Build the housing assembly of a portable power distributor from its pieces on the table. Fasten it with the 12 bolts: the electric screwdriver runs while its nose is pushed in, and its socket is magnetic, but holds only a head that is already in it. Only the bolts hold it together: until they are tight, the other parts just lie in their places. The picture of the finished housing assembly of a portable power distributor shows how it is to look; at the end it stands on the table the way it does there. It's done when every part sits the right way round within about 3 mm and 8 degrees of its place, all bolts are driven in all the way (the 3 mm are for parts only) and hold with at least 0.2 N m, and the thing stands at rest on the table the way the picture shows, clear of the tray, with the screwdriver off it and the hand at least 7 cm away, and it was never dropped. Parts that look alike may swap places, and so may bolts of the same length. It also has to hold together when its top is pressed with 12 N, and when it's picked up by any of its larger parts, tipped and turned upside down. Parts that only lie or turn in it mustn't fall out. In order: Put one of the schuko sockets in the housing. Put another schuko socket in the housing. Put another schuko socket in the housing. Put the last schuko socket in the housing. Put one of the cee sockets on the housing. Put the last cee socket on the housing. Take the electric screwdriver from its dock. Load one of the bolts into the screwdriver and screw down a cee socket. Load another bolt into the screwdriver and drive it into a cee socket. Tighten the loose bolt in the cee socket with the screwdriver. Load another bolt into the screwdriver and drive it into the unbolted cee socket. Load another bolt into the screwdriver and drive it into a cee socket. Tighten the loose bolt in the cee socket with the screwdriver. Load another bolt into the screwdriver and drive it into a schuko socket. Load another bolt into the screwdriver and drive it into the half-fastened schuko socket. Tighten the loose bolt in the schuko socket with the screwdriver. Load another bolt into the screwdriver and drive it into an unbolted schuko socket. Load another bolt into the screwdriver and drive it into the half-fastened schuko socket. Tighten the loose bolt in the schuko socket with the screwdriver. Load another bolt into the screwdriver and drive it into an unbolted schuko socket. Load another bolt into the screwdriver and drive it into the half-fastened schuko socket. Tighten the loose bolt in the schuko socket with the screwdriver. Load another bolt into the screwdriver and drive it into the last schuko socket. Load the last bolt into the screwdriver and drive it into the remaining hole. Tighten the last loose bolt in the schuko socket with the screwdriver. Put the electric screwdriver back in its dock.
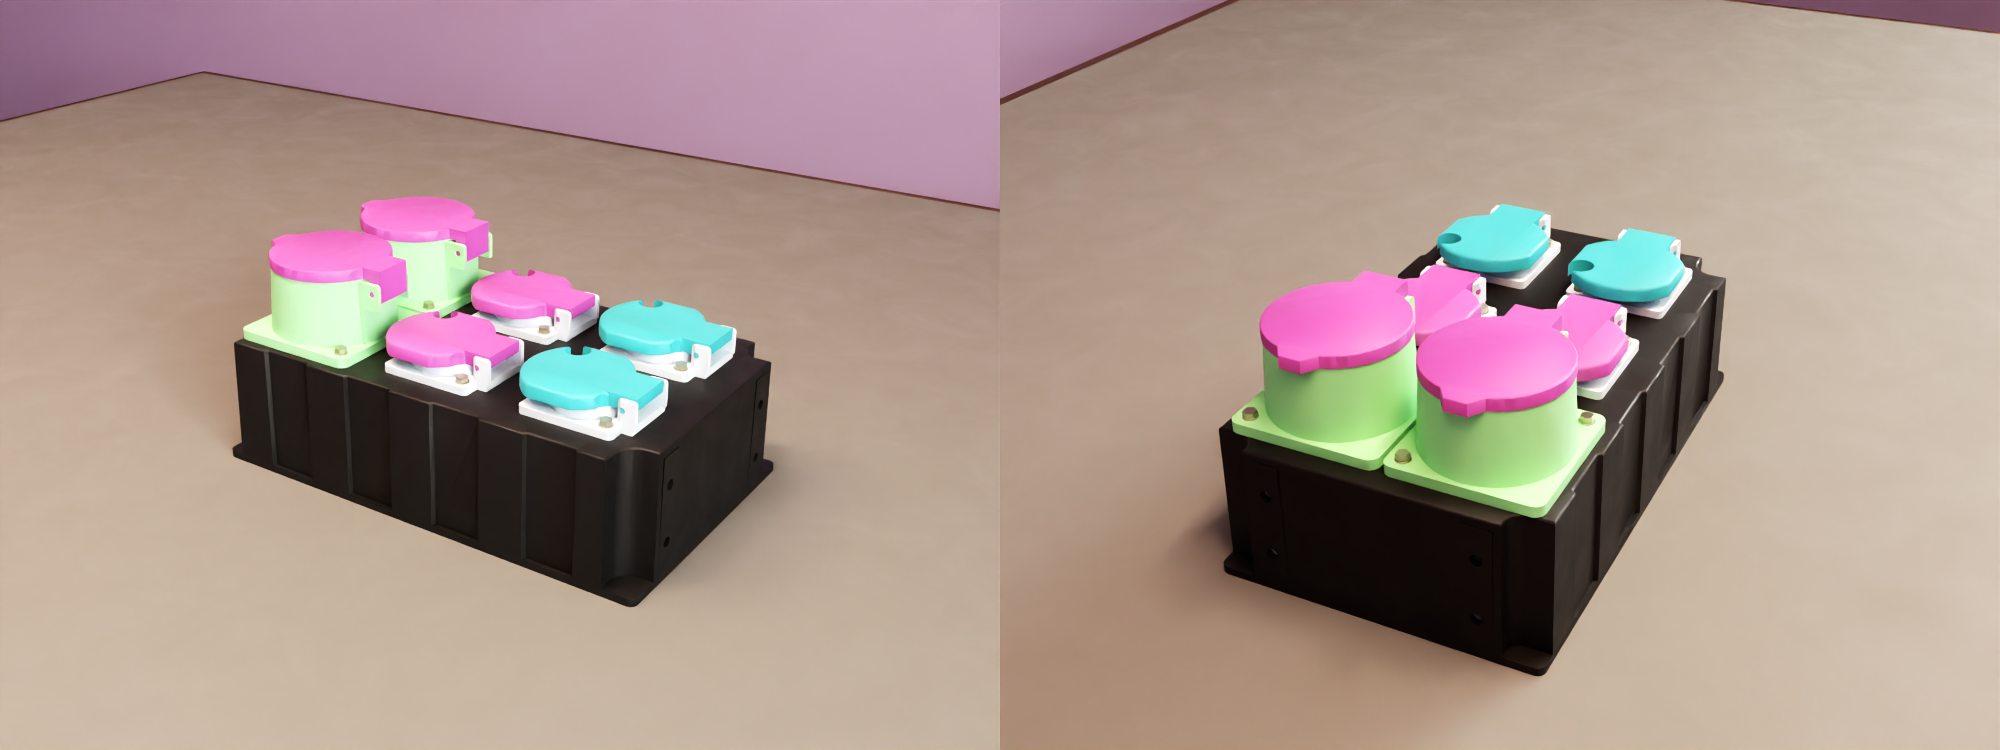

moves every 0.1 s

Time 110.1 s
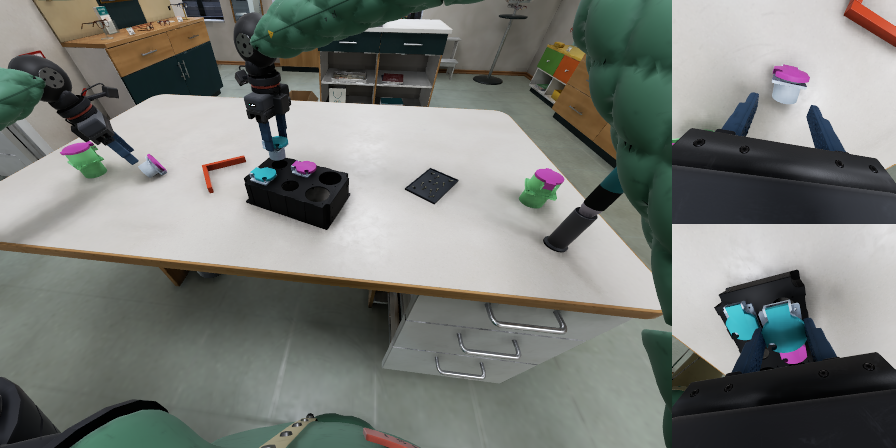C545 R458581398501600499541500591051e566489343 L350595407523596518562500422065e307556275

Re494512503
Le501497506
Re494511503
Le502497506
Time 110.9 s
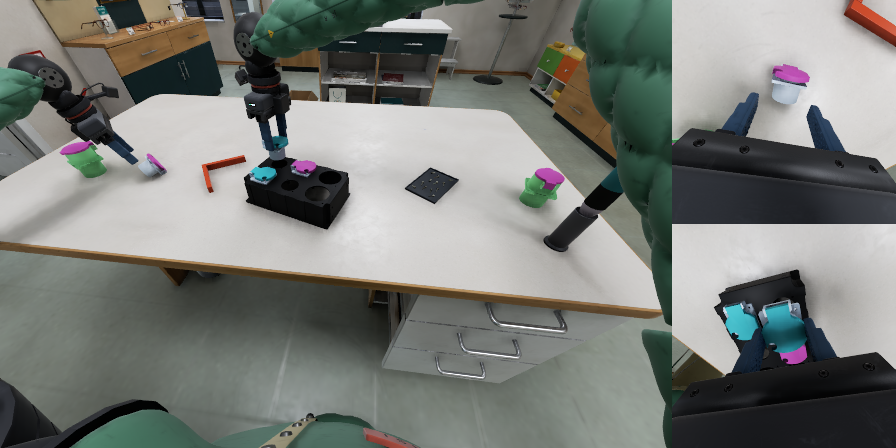C545 R458581398501600499541500591051e566489343 L350595407523596518562500422065e307555275

Re494510503
Le502497506
hold
hold
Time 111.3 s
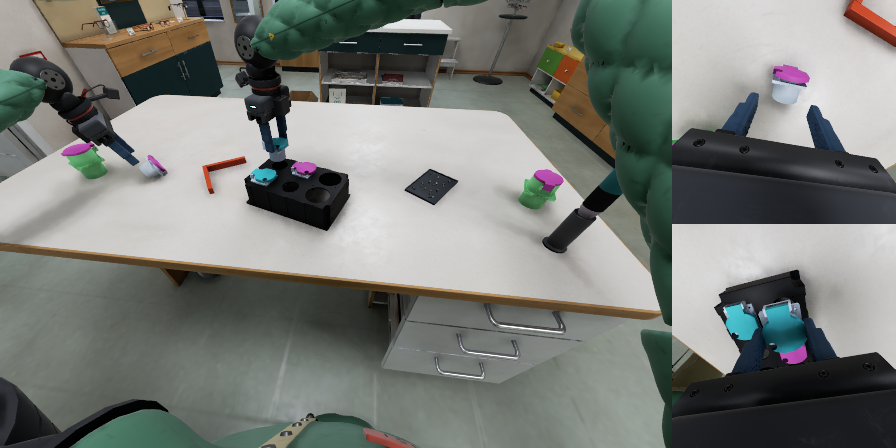C545 R458582398501600499541500591051e566490343 L350597407523596518562500422065e307556274

hold
hold
R501501500496500502500
R501505500490500504500
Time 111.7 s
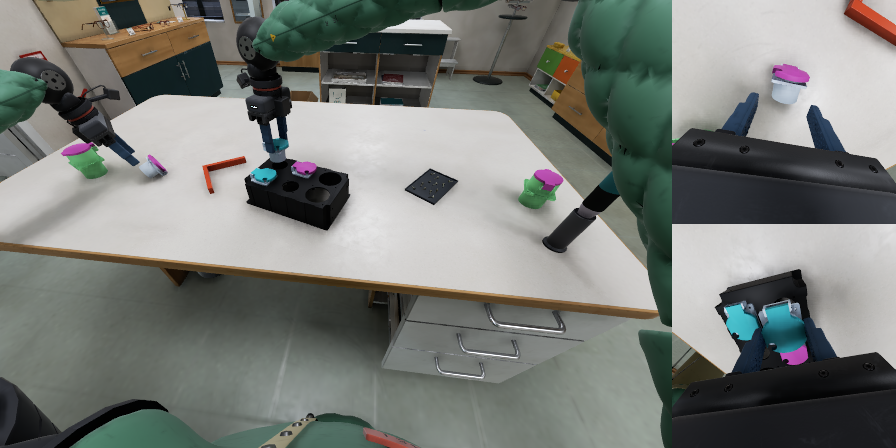C545 R458583398500600495541505591051e567492344 L350596407523596518562500422065e307556275

R502508501488500504500
R502507500491500504500
R501504499495500502500
hold
